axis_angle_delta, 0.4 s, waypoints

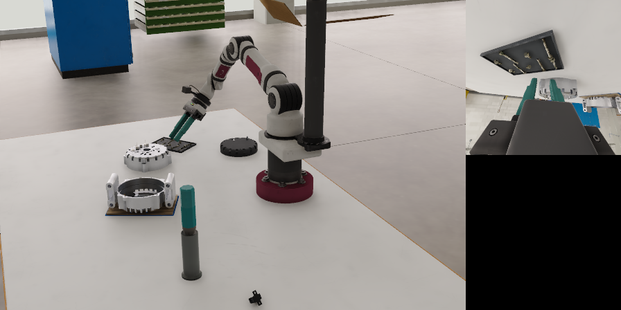R 199 -479 809, 69 15 -71, -21 98 0, 26. Camera 748 1583 1561, -32 -87 -36, -93 36 -2

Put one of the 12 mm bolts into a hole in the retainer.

position: 0.7 -2.6 0.1; rotation: -0.01 -0.29 -0.96 28.4
